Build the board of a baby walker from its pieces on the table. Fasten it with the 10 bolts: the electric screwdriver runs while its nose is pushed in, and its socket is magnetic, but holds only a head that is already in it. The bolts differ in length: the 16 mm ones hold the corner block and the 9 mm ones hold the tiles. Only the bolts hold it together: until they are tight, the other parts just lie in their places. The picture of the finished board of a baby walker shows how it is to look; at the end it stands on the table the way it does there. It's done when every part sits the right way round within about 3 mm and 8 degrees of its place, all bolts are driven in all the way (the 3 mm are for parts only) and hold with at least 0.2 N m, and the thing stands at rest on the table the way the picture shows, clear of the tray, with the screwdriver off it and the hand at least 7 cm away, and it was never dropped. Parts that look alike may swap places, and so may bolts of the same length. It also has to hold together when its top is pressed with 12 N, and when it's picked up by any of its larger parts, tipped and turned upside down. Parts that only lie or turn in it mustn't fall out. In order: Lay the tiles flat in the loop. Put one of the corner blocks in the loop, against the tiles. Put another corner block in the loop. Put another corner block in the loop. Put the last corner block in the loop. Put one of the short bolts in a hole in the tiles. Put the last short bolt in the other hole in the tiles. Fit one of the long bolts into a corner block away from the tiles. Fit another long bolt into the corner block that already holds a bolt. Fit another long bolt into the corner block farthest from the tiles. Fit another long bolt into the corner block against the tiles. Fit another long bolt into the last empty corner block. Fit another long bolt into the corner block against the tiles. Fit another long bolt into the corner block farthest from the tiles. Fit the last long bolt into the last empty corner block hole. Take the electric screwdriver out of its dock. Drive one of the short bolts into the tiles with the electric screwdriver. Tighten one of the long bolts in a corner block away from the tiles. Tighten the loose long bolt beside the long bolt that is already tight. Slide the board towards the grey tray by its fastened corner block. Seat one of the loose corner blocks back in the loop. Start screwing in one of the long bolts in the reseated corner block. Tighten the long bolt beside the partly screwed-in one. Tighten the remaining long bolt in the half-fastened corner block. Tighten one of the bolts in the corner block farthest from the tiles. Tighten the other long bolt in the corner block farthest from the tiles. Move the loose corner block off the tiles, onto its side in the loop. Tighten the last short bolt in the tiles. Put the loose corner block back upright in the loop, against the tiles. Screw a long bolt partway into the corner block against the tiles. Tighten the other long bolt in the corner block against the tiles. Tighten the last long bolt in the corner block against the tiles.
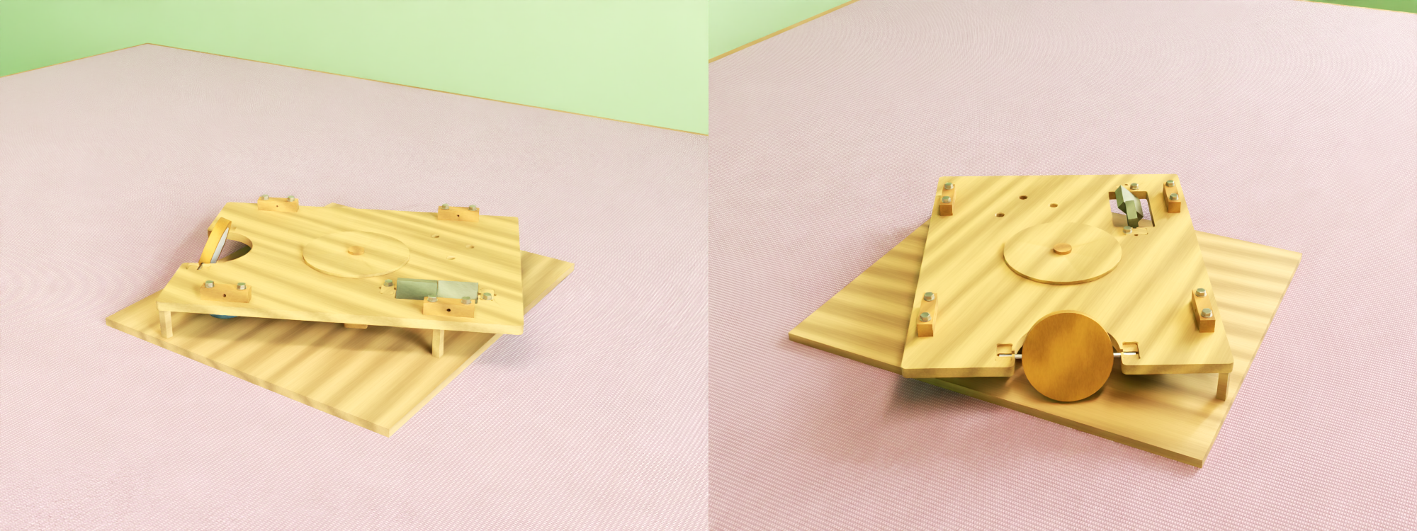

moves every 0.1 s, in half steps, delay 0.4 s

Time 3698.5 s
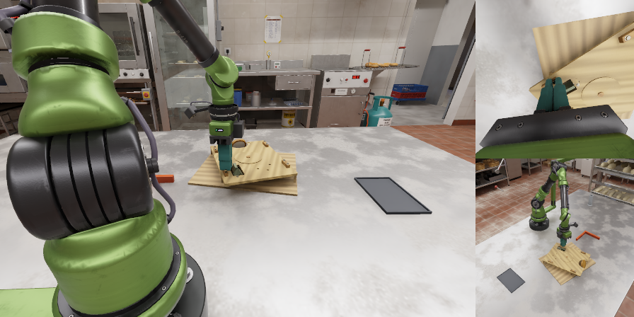C526 R486571375500600500516500599009e449463329

R500500503500462500500
R500500503500442500500
R499500504500428500500
R499500501500424500500
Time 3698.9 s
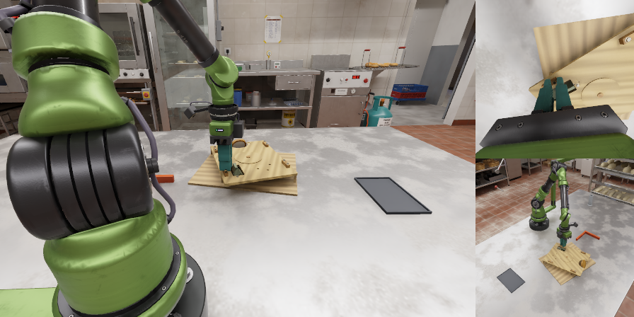C526 R486571375501600500513500599011e449463329

R497498503500422500500
R497500503497422500500
R497500503499422499500
R497498503500422500500
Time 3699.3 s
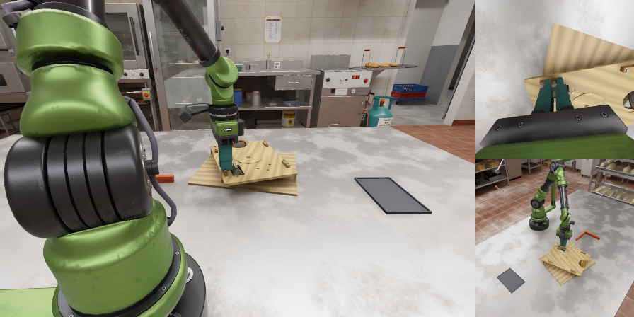C526 R486571375501600500469500595011e453461328

R497498503501422501500
R497500503499422501500
R496500502499422501500
R496500502500422500500
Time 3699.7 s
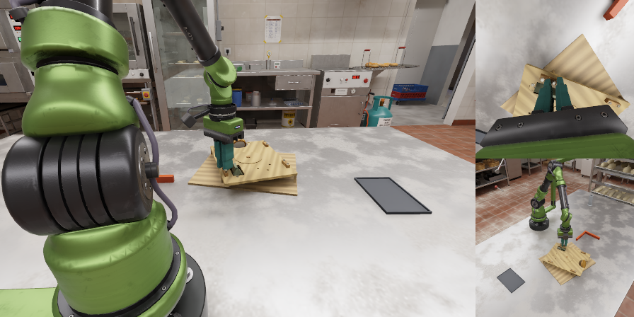C526 R486571376501600500422501562011e457460327

R497500500500422500500
R496500499500422500500
R496500499500422500500
R496500499500422500500
